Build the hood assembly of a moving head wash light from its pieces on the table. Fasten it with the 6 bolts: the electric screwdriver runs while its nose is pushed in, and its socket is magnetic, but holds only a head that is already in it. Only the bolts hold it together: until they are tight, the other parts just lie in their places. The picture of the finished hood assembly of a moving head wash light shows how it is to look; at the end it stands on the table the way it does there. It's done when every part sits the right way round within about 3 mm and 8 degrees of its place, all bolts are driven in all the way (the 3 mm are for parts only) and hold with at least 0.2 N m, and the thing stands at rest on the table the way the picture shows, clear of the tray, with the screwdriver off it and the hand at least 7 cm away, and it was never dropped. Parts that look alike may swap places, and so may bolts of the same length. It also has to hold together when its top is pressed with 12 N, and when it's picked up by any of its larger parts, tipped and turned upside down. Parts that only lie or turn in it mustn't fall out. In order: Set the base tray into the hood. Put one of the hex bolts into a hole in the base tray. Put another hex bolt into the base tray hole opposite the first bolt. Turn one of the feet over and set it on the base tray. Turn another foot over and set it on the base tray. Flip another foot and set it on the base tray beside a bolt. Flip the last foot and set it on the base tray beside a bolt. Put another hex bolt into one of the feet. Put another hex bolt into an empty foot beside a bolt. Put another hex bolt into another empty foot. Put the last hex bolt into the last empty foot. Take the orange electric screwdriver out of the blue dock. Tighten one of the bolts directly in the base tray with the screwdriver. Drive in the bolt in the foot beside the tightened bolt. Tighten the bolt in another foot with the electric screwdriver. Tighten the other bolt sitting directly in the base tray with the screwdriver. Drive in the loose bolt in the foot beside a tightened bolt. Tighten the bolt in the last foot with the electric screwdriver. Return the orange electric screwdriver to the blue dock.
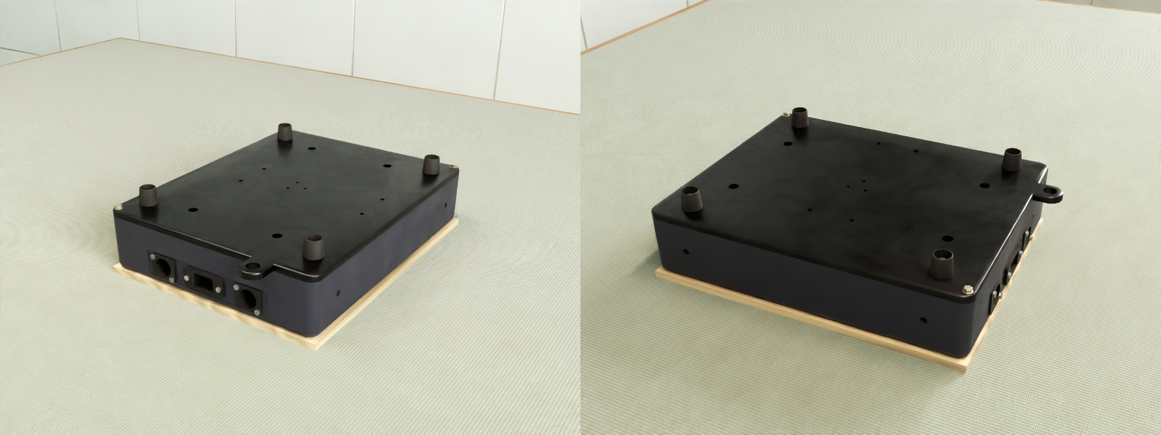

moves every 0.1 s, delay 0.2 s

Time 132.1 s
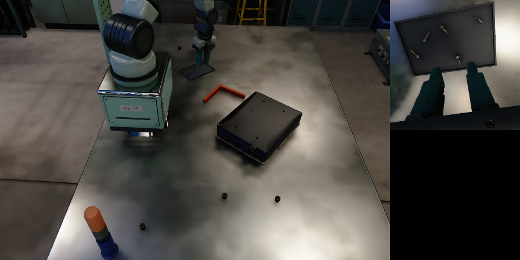C545 R504699556497600499580503560032e484566533

R499512502
R500507500
hold
hold
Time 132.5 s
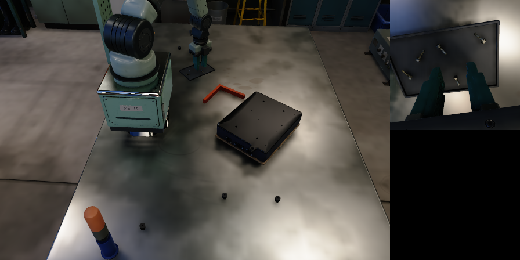C545 R503706558500600500580500560032e484571536

hold
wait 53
R500500500500498500495
R500501499500492500500
R500503497501487500500
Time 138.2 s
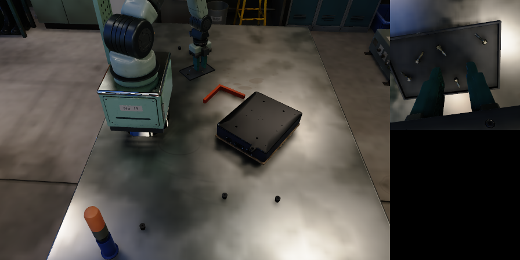C545 R503706558500600500579500561032e484571536

R499504497501491500500
R499504499500497500495
R500503500
R500503500500500500495
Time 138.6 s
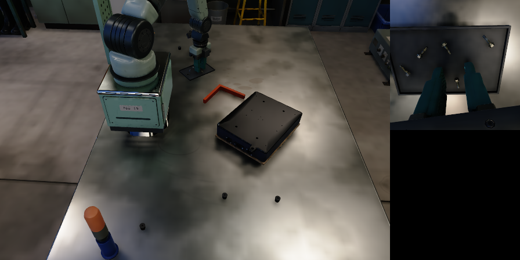C545 R503707557500600501571500571022e486572535

R500503500
R500502500
R500502500
hold
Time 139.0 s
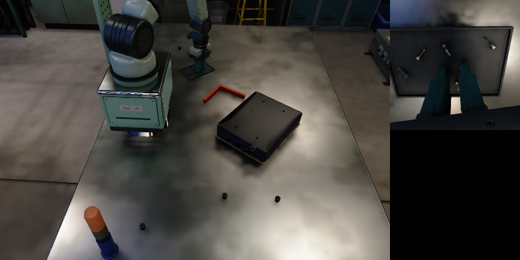C545 R503708557500600501571500571017e486572536

R500500500
R500500500500500500503
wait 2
R500500500500500500495
hold
